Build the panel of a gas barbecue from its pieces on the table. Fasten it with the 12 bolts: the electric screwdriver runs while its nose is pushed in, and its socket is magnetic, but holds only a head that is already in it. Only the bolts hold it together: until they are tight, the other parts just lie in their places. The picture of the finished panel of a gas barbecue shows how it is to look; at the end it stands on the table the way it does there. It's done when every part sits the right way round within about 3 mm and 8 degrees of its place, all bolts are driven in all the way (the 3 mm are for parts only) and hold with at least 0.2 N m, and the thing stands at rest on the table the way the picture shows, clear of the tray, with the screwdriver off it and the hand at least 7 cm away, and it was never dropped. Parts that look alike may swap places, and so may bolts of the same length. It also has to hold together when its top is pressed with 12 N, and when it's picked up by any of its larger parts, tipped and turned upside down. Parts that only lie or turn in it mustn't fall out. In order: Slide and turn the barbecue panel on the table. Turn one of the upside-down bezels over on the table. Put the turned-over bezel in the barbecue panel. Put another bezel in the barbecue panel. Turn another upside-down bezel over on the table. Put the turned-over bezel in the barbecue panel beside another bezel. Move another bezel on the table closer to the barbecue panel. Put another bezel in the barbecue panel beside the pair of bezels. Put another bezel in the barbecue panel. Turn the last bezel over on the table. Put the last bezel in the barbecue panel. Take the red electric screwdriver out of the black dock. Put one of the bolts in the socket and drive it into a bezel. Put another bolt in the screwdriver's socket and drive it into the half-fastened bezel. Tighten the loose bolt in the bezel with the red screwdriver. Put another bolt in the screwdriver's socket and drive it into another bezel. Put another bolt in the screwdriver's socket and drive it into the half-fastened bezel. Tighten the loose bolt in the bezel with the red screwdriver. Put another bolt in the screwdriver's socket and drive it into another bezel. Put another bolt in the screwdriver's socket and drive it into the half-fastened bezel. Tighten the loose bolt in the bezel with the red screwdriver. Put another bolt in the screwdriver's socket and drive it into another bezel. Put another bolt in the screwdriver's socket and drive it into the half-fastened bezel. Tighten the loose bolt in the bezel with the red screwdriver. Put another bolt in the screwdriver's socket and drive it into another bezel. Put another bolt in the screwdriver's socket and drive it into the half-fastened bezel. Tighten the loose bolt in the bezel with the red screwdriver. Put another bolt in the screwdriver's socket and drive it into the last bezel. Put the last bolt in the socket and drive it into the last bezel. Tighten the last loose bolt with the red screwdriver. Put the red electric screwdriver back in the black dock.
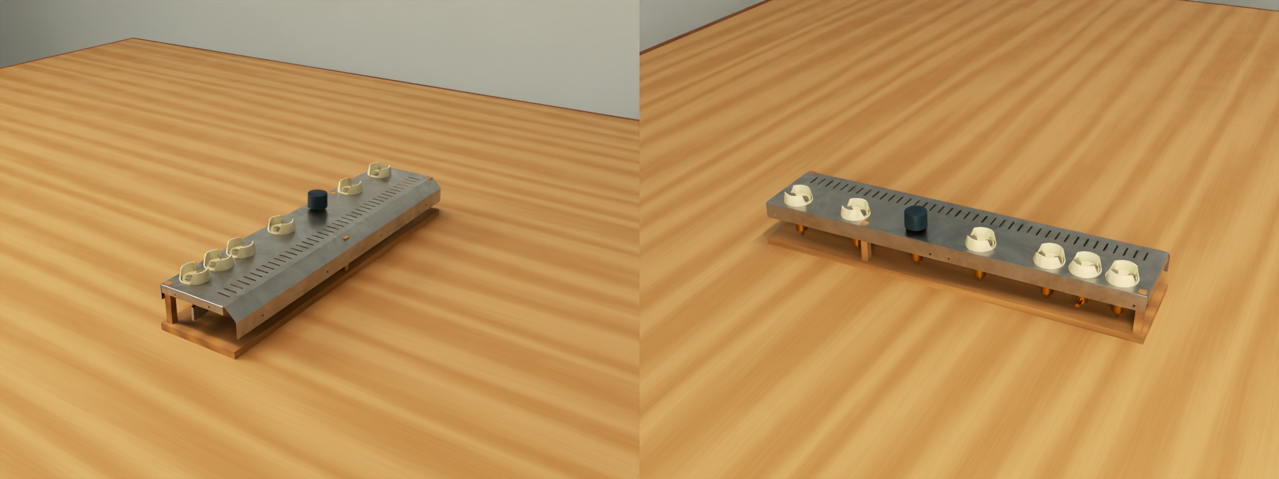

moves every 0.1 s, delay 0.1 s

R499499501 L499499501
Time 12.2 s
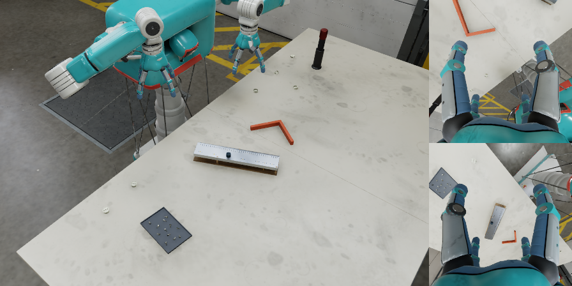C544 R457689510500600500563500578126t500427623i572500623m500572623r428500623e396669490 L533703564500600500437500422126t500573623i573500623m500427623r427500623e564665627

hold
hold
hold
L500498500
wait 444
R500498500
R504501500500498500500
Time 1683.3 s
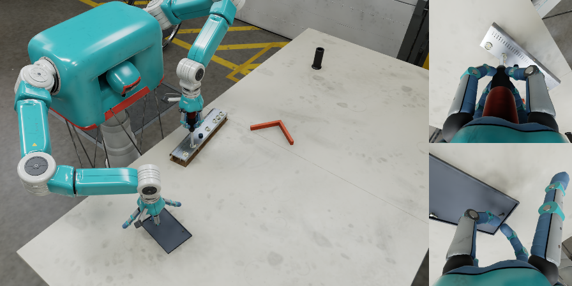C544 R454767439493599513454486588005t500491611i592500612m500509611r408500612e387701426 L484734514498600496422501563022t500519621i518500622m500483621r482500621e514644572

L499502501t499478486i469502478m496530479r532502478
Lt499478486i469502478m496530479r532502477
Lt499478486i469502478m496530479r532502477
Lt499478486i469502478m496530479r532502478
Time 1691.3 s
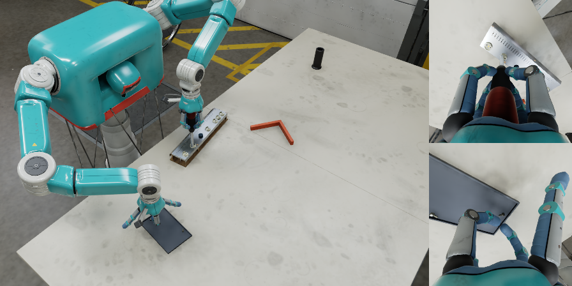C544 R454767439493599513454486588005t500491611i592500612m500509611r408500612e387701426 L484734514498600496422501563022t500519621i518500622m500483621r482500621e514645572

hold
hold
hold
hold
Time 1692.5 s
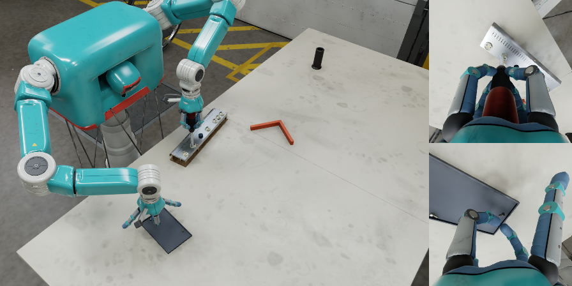C544 R454767439493599513454486588005t500491611i592500612m500509611r408500612e387701426 L484734514498600496422501563022t500519621i518500622m500483621r482500621e514645572

hold
hold
hold
hold
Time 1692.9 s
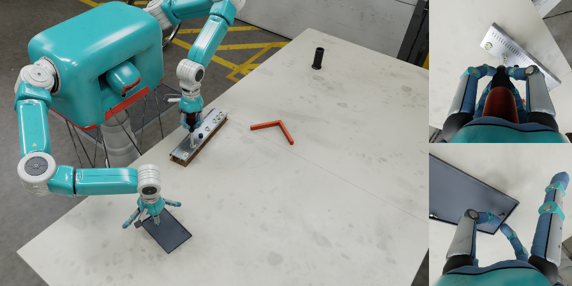C544 R454767439493599513454486588005t500491611i592500612m500509611r408500612e387701426 L484734514498600496422501563022t500519621i518500622m500483621r482500621e514645572

hold
hold
hold
hold
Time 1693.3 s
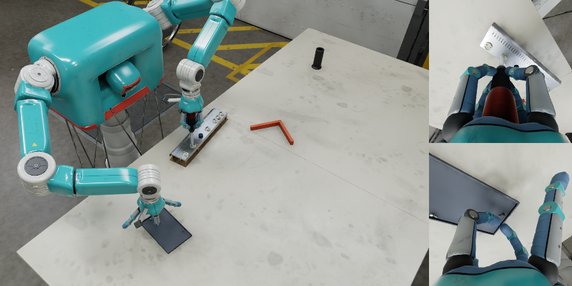C544 R454767439493599513454486588005t500491611i592500612m500509611r408500612e387701426 L484734514498600496422501563022t500519621i518500622m500483621r482500621e514645572

hold
hold
hold
hold
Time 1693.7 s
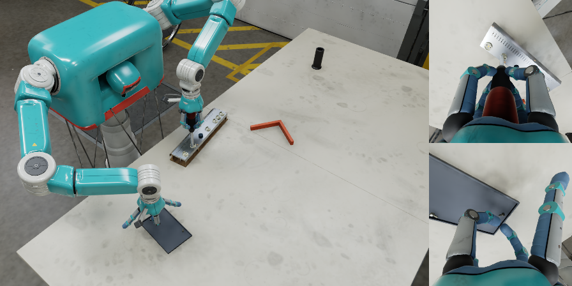C544 R454767439493599513454486588005t500491611i592500612m500509611r408500612e387701426 L484734514498600496422501563022t500519621i518500622m500483621r482500621e514645572

hold
Li468500478
hold
hold
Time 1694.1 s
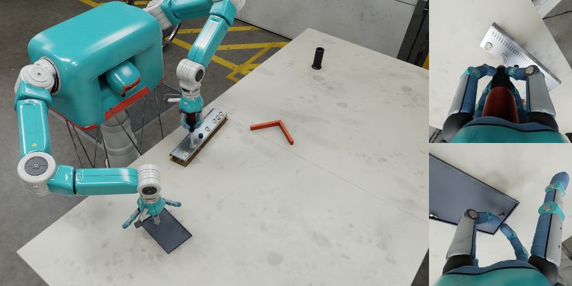C544 R454767439493599513454486588005t500491611i592500612m500509611r408500612e387701426 L484734514498600496422501563022t500519621i518500622m500483621r482500621e514645572

hold
hold
hold
hold
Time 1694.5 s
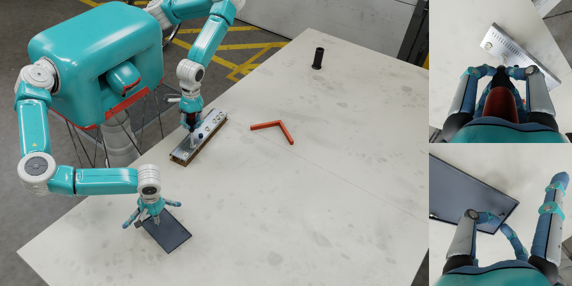C544 R454767439493599513454486588005t500491611i592500612m500509611r408500612e387701426 L484734514498600496422501563022t500519621i518500622m500483621r482500621e514645572

hold
hold
hold
hold
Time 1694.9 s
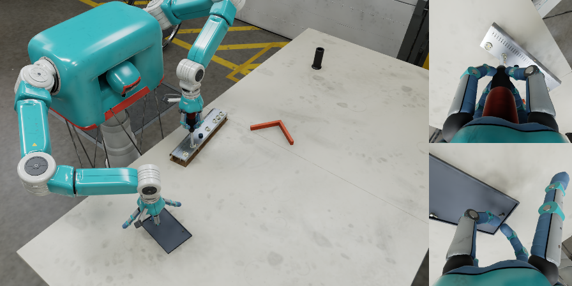C544 R454767439493599513454486588005t500491611i592500612m500509611r408500612e387701426 L484734514498600496422501563022t500519621i518500622m500483621r482500621e514645572

hold
hold
hold
hold
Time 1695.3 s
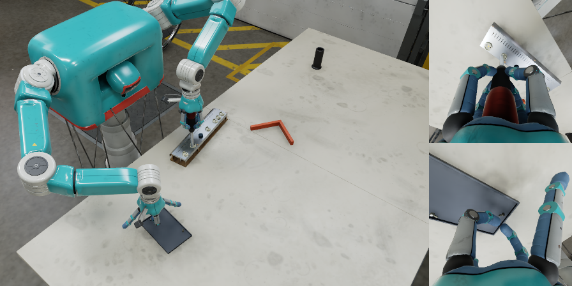C544 R454767439493599513454486588005t500491611i592500612m500509611r408500612e387701426 L484734514498600496422501563022t500519621i518500622m500483621r482500621e514645572

hold
R500501501 L499501501
R501506503500499500500 L500500502
R501511504500498500500 L501500503499500501500
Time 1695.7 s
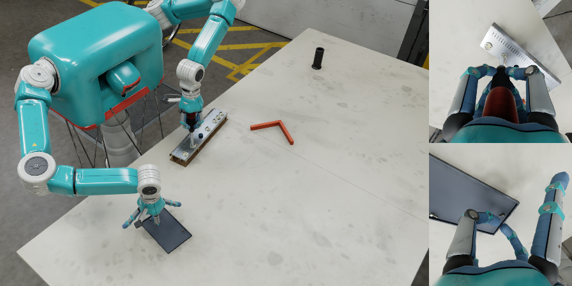C544 R454767439493599513454486588005t500491611i592500612m500509611r408500612e387701426 L483734514498600496422501563022t500519621i518500622m500483621r482500621e514645572

R500510502 L502500505496500502500
R499507501 L503499508494500503500
R499505501 L505499511492500505500
R498503500 L507501513490500507500i468501478
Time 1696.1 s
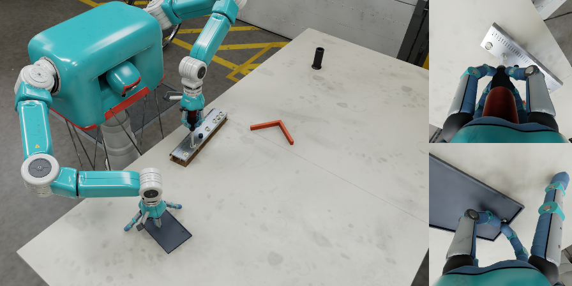C544 R455772440493599512453486587004t500491611i592500612m500509611r408500612e388704427 L484734516495599491422502563022t500519621i518500622m500483621r482500621e516644576

R496503500t500500501 L509502514488500507500i468501478
R494502499 L508503514488499507500i468501478
R493502499t500499502 L507504513489500507500i468501478m500531478
R494502498t500498502m500502502 L507504512490500506500i468501478
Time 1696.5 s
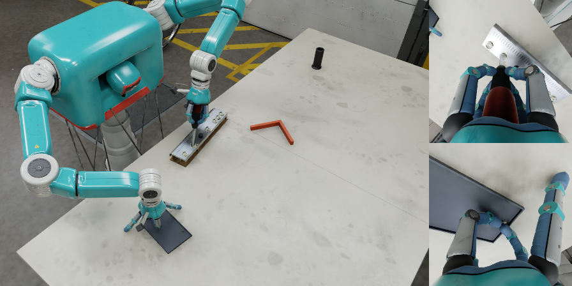C544 R454772439493599512453486587001t500493610i592500612m500507610r408500612e387704427 L487734521485595474421505562022t500519621i518500622m500483621r482500621e523648591

R496502496m500503503 L505503510492500505500i468501478
R497502495499500500500t500497503 L503502507495500503500i468501478
R499502493t500496503m500504503r498500498 L502501503498500501500i468501478
R500502493499500499500m500504503 Lt500479487i468501478
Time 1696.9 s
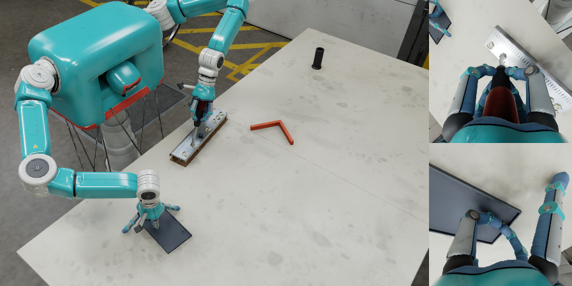C544 R453772438493599512453486587000t500493610i592500612m500507610r408500612e386704427 L490736525478590462421507561022t500519621i518500622m500483621r482500621e526652603

R500502493498500499500t500495504m500503503 L500499501500500500500i468501478
R500502493497500499500r498500498 L500497501i468501478
R500502494497500499500 L500494501i468501478e498494500
R500502494497500499500t500495505 L500489502i468501478
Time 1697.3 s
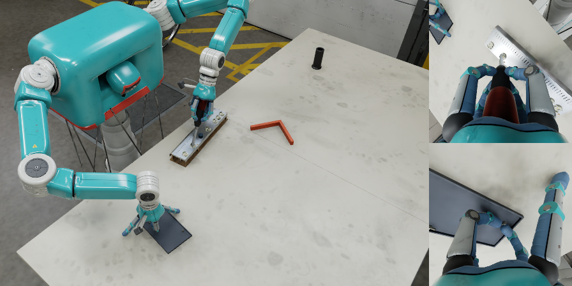C544 R454772435495599509452489587004t500493610i592500612m500510611r409500613e386703426 L490736525478589461421507561022t500519621i518500622m500483621r482500621e527653604

R500502494496500498500r496500497 L501484502r532501478
R500503493496500498500t500495505 L505481502500500501500i468501478r532501478
R499503494496501498500t500495504m500500501 L511478500499500503500i468501478r532501478
R499505494495501498500r497500497 L518476496497501507500i468501478r532501478
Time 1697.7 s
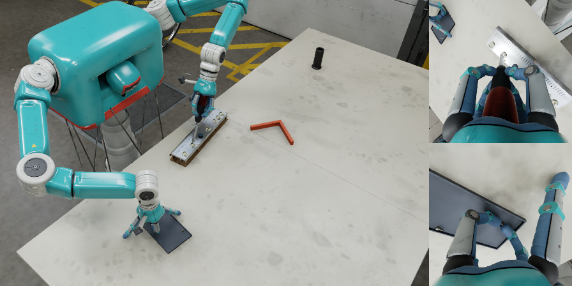C544 R455772433498600504452495587005t500492611i592500612m500510612r408500612e385703426 L491731526477589461421506561022t500519621i518500622m500483621r482500621e526650607

R498510496r497500497 L527477491495502511500i468501478r532501478
R497513498t500503502m500495501 L536480488493502514500i468501478r532501478
R496512498t500500501m500501501 L541483485491502516500i468501478r532501478
R495512499t500501500i503500497m500497499r497500498 L542487484491502517500i468501478r532501478
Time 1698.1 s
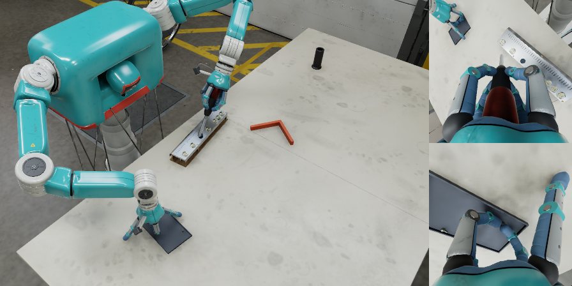C544 R455773432501600500452501588001t500493610i592500612m500507609r407500611e385703426 L502721523463582456422499562022t500519621i518500622m500483621r482500621e528657615

Rt500501499i501500499m500497498r499500499 L537491485492502515500i468501478r532501478
R494511499t500502500i499500500m500496499r501500501 L528493488493502512500i468501478r532501478
R494510499i498500501m500495499r503500503 L518495491495501508500i468501478r532501478e502513492
R493510499t500503500i497500502m500495498r505500504e498504500 L510497495497500505500i468501478r532501478
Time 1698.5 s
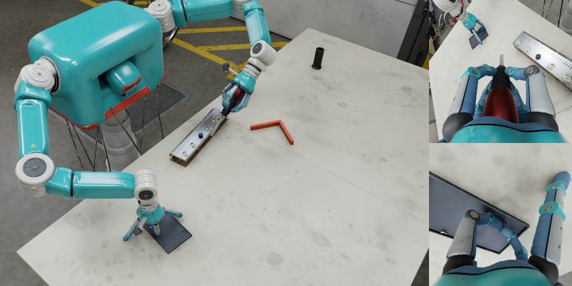C544 R455773431501600500452501588000t500494608i593500612m500506607r406500611e385703426 L518717517445565448425489566022t500519621i518500622m500483621r482500621e530670614

R493510498i497500502m500494498 Li468501478r532501478
R493510498t500504499i497500503m500493497 Li468501478r532501478
R492511498t500504498i497500503m500492496r505500504 Li468501478r532501478
Rt500505498i496500503 Li468501478r532501478
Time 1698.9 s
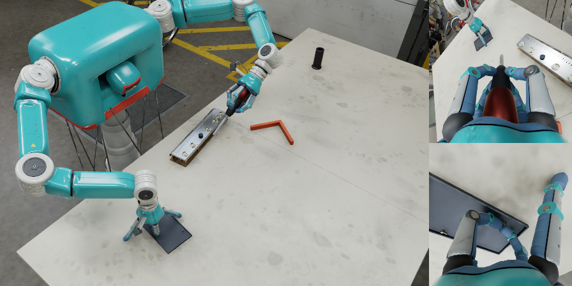C544 R455773431500600499452501588000t500494608i591500613m500506608r407500612e385702426 L520717516442561446426488566022t500519621i518500622m500483621r482500621e531671613

R492511498i495500504m500491495 L500498499i468501478r532501478
R492510498t500506497m500490494r507500505 Li468501478r532501478
R492508498i494500504 Li468501478r532501478
R493506499 Li468501478r532501478
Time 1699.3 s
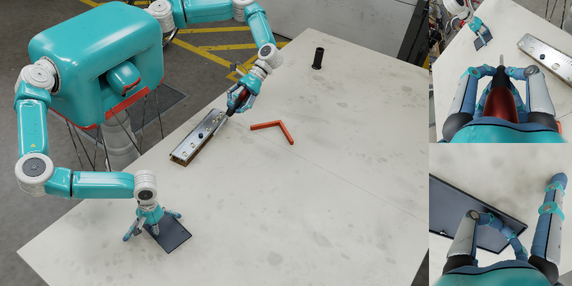C544 R455773431500600499452501588000t500494608i591500613m500506608r408500612e384702426 L520717516442561446426488566022t500519621i518500622m500483621r482500621e531671613

R494504499r505500504 Li468501478r532501478
R495501499i494500504 Li468501478r532501478
R496499499 Li468501478r532501478
R497495499t500506495i494500504m500490492r507500505 L499497500i468501478r532501478
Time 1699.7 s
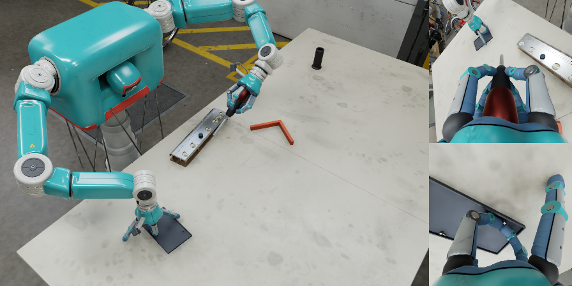C544 R454773431499600499452500588000t500495609i588500615m500506609r409500613e384702425 L520717516442561446426487566022t500519621i518500622m500483621r482500621e531671613

R497491499 Li468501478r532501478
R498487500i494500503 Li468501478r532501478
R498486500i496500502r505500503 Li468501478m499531478r532501478
R499487501i496500502r504500503 Li468501478m499531478r532501478
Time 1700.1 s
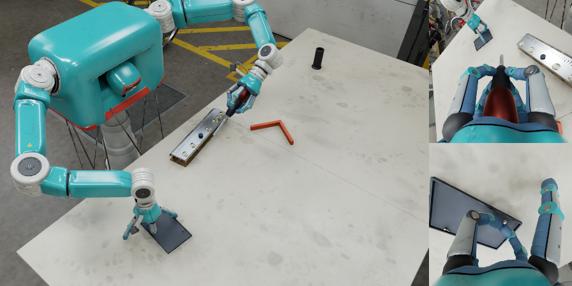C544 R453769430500600500452500588000t500495609i581500619m500506609r414500617e383700425 L520717516442561447426487566022t500519621i518500622m500483621r482500621e531671613

Ri495500502r504500502 Li468501478m499531478r532501478
Li468501478m499531478r532501478
Rr501500500 Li468501478m499531478r532501478
Rr503500501 Li468501478m499531478r532501478
Rr504500502 Li468501478m499531478r532501478
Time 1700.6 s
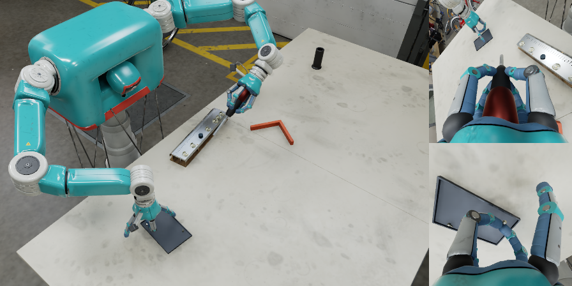C544 R453767431500600500452500588000t500495609i576500621m500506609r421500620e382699424 L520717516442561446426487566022t500519621i518500622m500483621r482500621e531671613

Rr505500502 Li468501478m499531478r532501478
Rr504500502 Li468501478m499531478r532501478
Li468501478m499531478r532501478
Li468501478m499531478r532501478
Li468501478m499531478r532501478
Li468501478m499531478r532501478
Li468501478m499531478r532501478
Li468501478m499531478r532501478
Li468501478m499531478r532501478
Li468501478m499531478r532501478
R499498500 Li468501478m499531478r532501478
Li468501478m499531478r532501478
Li468501478m499531478r532501478
Li468501478m499531478r532501478
